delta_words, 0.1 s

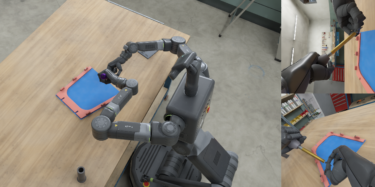R 18 1527 1218, 4 49 -87, -97 23 9, 0, tips 18 41 105, 19 54 106, 7 45 63, -11 43 56, -22 42 51. L -77 1436 1121, -87 49 -8, 30 39 -87, 0, tips 35 -62 103, 20 -36 71, 6 -34 71, -9 -30 67, -21 -28 66. Base. Camera 1631, 10 80 59, 99 -12 0

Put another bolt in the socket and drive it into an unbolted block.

R right 1 up 1 open 1t503515489i503488492m500500500r500500500l500500500 L right 1 down 3 away 1 tipaway 0t499498499i502492485m500490484r498487485l500490481 B500500500
